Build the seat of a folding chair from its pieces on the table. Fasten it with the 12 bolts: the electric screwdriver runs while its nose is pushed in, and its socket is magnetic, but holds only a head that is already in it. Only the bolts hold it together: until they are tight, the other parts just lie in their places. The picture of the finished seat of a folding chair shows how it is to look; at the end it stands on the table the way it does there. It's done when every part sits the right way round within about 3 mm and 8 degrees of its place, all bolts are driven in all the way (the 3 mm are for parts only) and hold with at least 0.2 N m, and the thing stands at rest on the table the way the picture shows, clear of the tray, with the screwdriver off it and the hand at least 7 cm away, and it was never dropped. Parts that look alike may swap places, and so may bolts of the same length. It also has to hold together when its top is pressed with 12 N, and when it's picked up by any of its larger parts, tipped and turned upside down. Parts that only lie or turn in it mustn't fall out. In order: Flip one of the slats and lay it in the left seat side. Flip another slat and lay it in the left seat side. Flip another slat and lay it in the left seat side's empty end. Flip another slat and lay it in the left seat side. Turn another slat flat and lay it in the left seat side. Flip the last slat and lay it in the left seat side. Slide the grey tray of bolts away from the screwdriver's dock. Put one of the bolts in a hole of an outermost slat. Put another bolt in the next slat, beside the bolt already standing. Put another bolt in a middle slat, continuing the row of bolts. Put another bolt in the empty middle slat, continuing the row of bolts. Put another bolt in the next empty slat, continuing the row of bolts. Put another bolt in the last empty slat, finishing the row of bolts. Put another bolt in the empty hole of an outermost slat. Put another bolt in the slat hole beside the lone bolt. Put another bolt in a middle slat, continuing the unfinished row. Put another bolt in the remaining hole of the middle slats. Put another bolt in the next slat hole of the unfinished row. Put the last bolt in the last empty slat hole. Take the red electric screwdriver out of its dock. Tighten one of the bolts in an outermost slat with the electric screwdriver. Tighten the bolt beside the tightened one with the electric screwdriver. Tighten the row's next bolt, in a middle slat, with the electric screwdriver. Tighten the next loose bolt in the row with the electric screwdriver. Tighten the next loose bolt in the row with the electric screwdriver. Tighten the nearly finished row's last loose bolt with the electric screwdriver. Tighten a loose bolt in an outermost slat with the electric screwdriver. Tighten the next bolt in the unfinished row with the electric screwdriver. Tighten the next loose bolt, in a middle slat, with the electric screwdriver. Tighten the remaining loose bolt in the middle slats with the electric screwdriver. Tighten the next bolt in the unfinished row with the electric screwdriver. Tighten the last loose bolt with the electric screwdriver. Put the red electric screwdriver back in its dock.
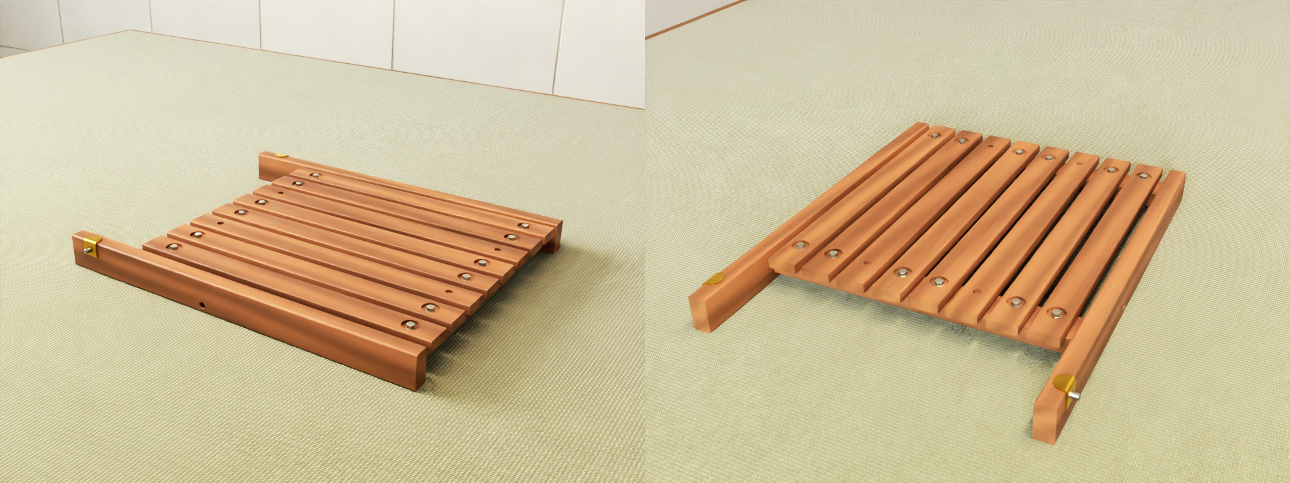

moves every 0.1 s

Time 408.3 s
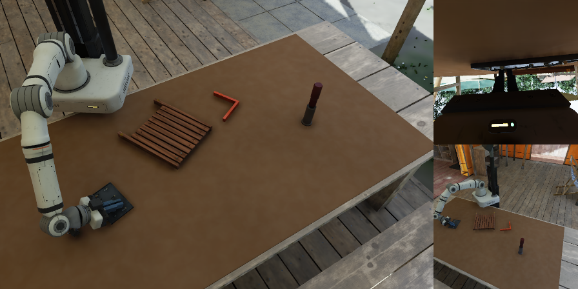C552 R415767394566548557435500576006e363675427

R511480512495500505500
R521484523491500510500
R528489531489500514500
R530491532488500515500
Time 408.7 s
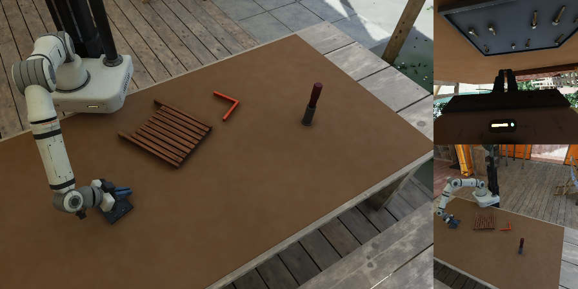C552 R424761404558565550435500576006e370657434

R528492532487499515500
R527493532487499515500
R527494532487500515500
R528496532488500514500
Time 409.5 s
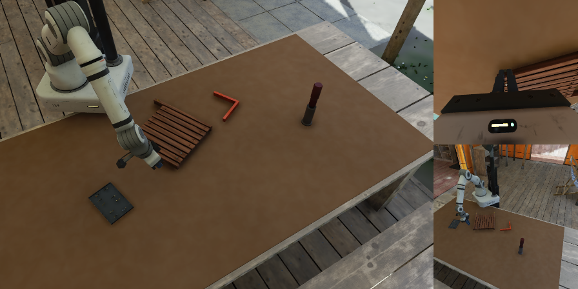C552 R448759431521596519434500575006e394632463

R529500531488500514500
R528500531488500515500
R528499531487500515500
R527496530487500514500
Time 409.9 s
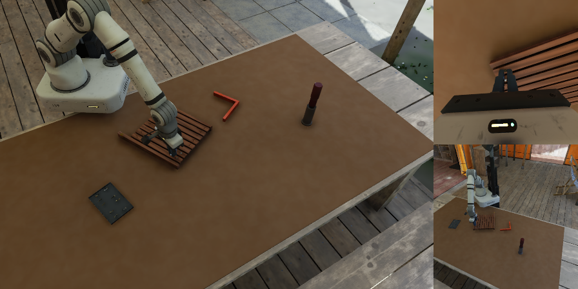C552 R460758444500600500434500575006e407631478

R527494531487501514500
R527494531487501515500
R526497529488500514500
R524500525490500512500
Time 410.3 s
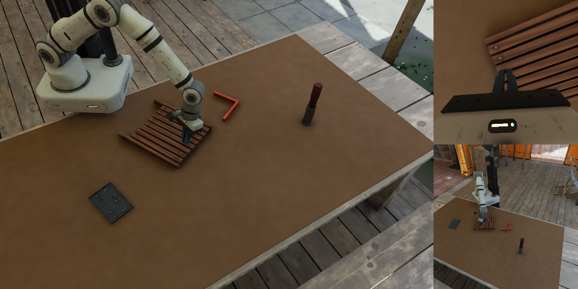C552 R471757456480596482434500575006e419635491

R516506517493500508500
R508513508496500504500
R502512502
hold
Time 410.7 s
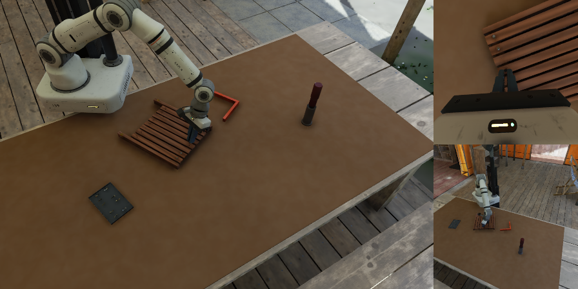C552 R474761459475594477434500575006e425642496

hold
hold
hold
R500500500
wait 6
R499503500
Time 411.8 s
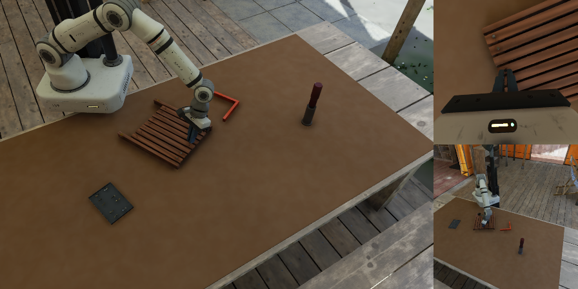C552 R474761460475594478434500575006e425642495

R499505500
R499506499
R500505499
R500504500
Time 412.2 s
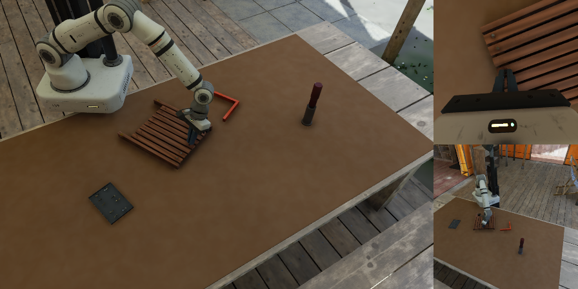C552 R474763459475594478434500575006e426643495

R500503500
R500503500
R500504500
hold
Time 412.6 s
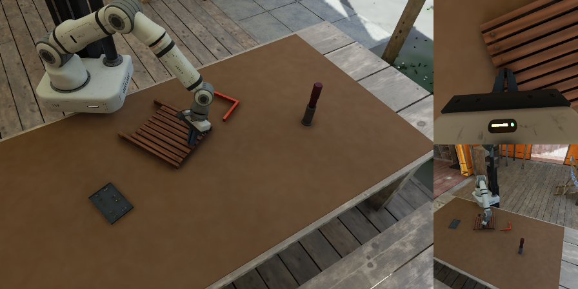C552 R474765459475594478434500575006e426644495

hold
hold
hold
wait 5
R500500500500500501514
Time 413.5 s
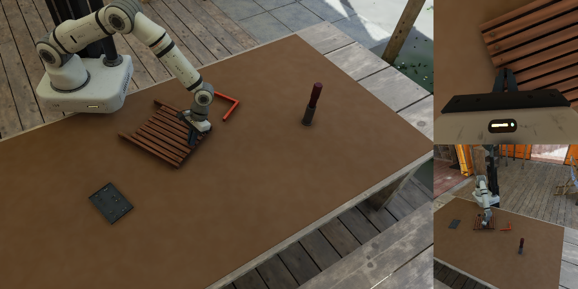C552 R474764459475594478434500575006e427644495

R500500500500500501507
hold
hold
hold
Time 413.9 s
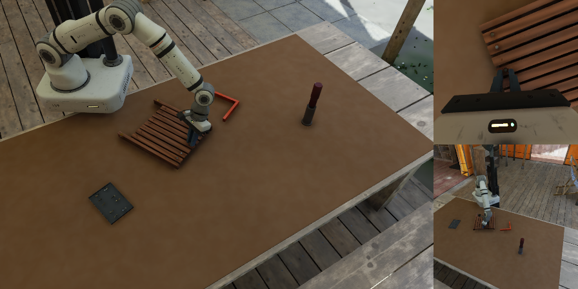C552 R474765459474594478434500575013e427644495

hold
hold
hold
hold
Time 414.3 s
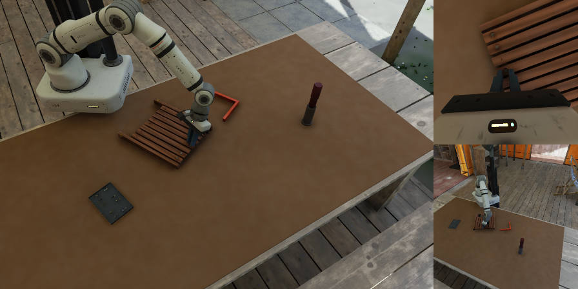C552 R474765459474594478434500575013e427644495

hold
hold
hold
hold
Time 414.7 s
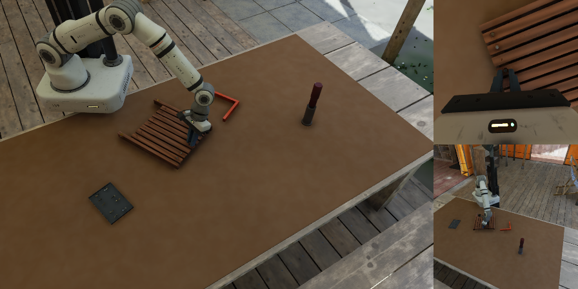C552 R474765459474594478434500575013e427644495

hold
hold
hold
hold
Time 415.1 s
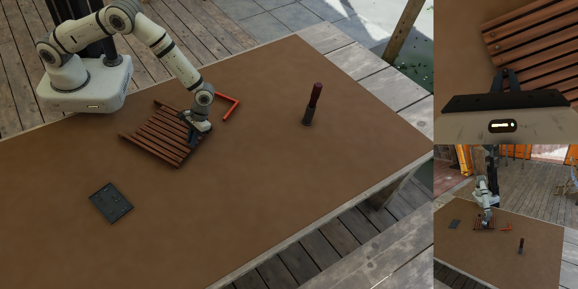C552 R474765459474594478434500575013e427644495

hold
hold
hold
hold
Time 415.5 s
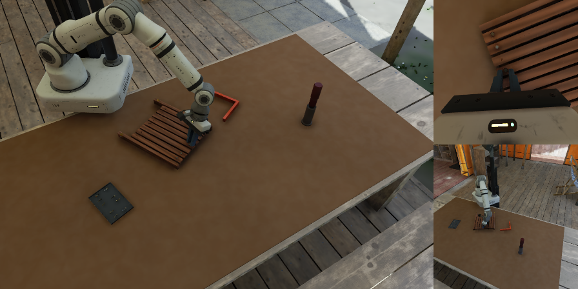C552 R474765459474594478434500575013e427644495

hold
hold
hold
hold
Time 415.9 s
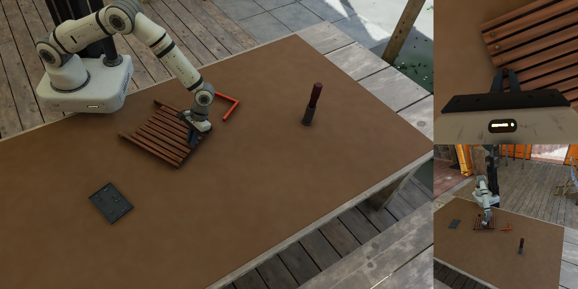C552 R474765459474594478434500575013e427644495

hold
hold
hold
hold
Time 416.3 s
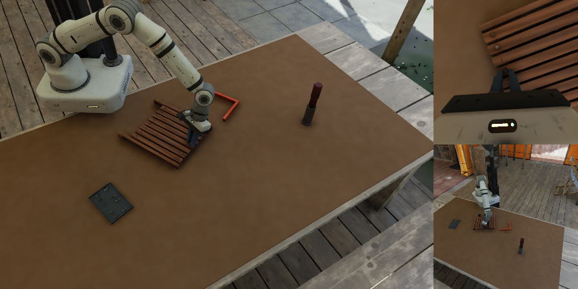C552 R474765459474594478434500575013e427644495

hold
hold
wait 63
R499498500
R498490499501500499500
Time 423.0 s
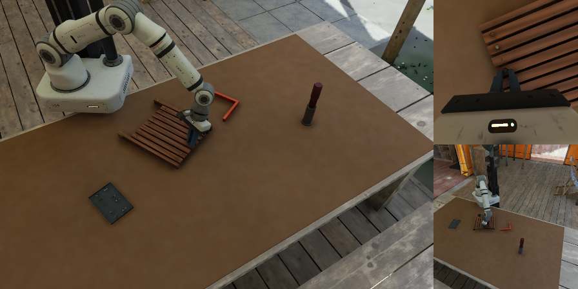C552 R474764459474594478434500575013e427644495

R495483496502500497500
R488486487505500493500
R480494478509499490500
R474499473511498488500
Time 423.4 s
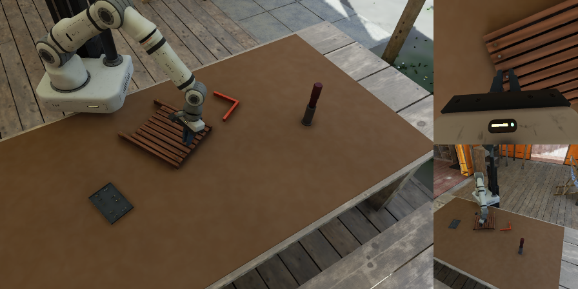C552 R469759454483597485434500575013e419637490

R472499472512497487500
R472499472512498487500
R472500472512498487500
R472499473512498487500
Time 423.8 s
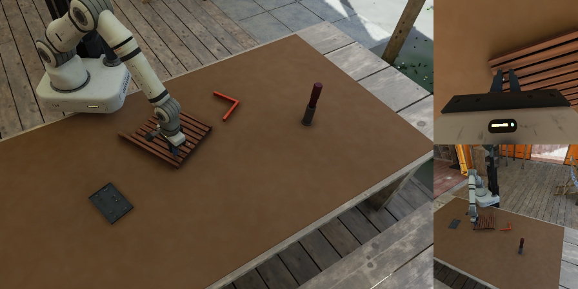C552 R457759443502600502431500573013e407631478

R472498474513497487500
R472499474513497487500
R473500474513497487500
R473500474513498488500
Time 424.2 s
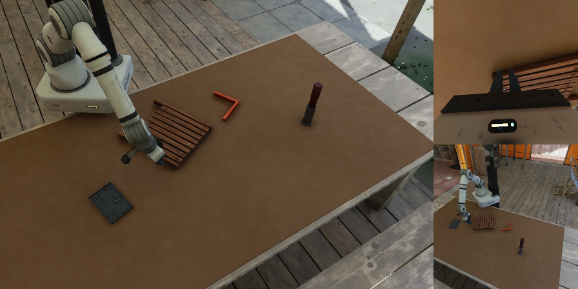C552 R447759433518597519429500570013e395631465

R473499474513498488500
R472498473513497487500
R471498473513497487500
R471499474513498488500
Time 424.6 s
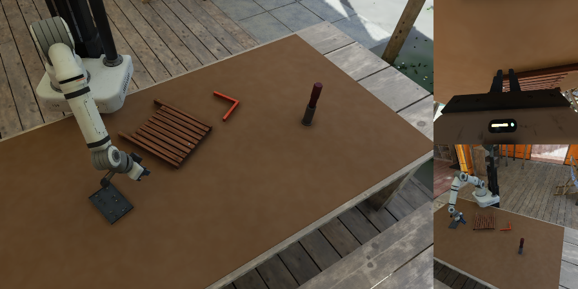C552 R434758420536584539426500567013e384638451

R471500474513498489500
R472500474513498488500
R472501474513498488500
R472501473514498489500
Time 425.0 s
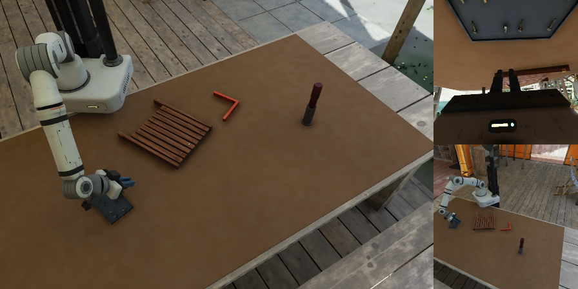C552 R422758409548568555424500565013e373651438

R472503473513498489500
R475508477511498490500
R481513484509498493500
R490516491505499496500
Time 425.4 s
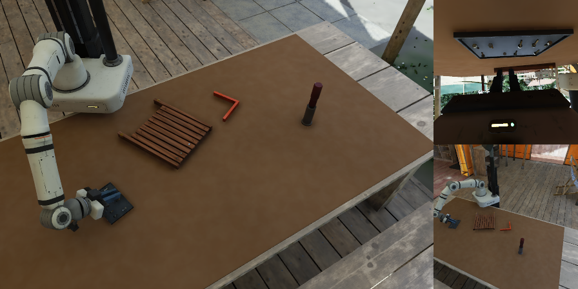C552 R412760400554552566423500563013e365670428

R496517496502500498500
R499510499
hold
hold
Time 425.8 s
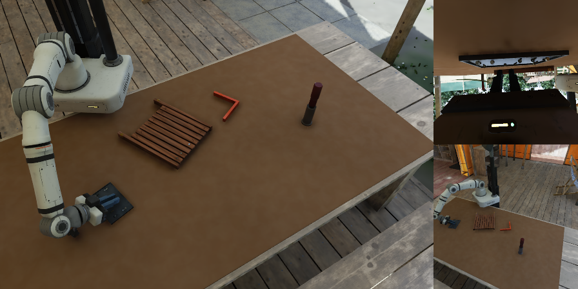C552 R410766398555548568422500563013e364676427

hold
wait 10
R500501500
R500503500500502500500
R501505500500503500500
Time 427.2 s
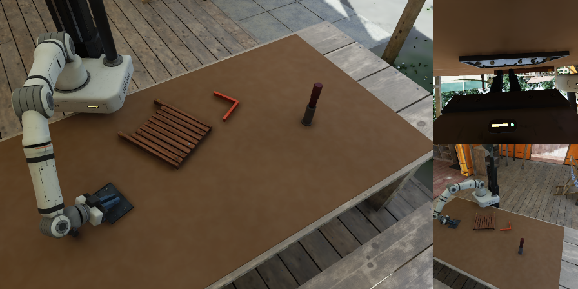C552 R410766398556548567423500564013e364676427

R500505501500503500500
R500505501
R500504500
R500503500
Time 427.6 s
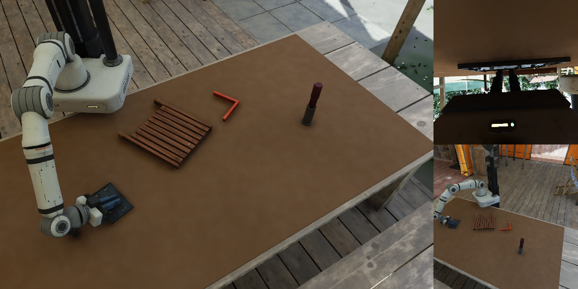C552 R410768398558548566425500566013e364677427

R500503500
R500503500
R500500500
hold
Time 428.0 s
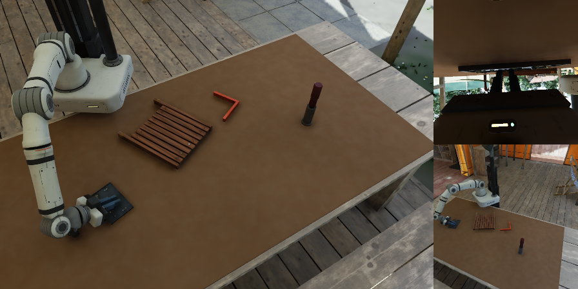C552 R410769398558548566425500566013e364677426

hold
hold
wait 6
R500500500500500500487
hold
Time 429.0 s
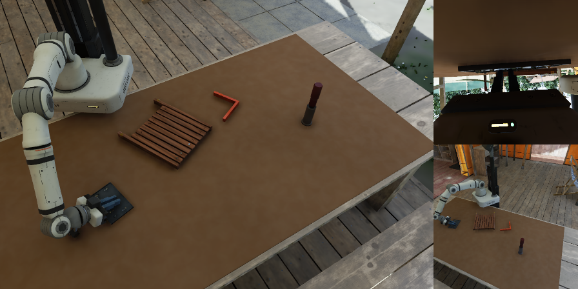C552 R410769398558548566425500566007e364677426

hold
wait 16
R500499501
R501492502
R504482504498500501500
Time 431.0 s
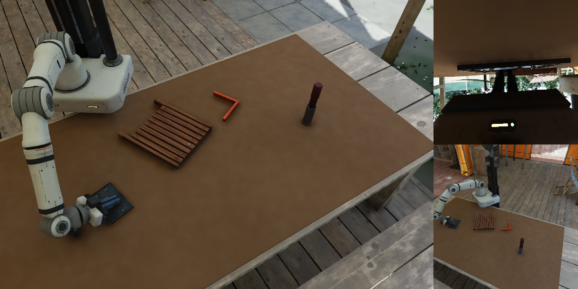C552 R411768398558548566425500566006e364676427

R514480513494500505500
R525485524490500509500
R531490531487500512500
R531491532486500513500
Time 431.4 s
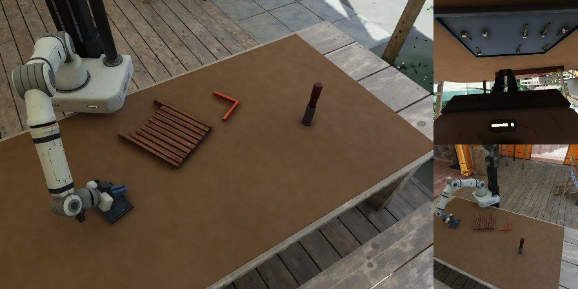C552 R420762407552563558425500566006e371657434

R530491533485499513500
R531492533485499513500
R532494533485500513500
R532496533486500513500
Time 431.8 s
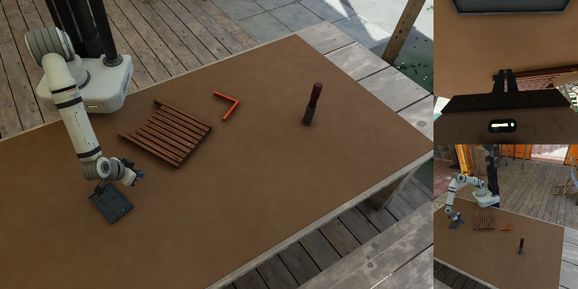C552 R433759421537582543424500565006e383639450

R532498533486500513500
R532500532485500513500
R532501532485500512500
R531500532486500512500
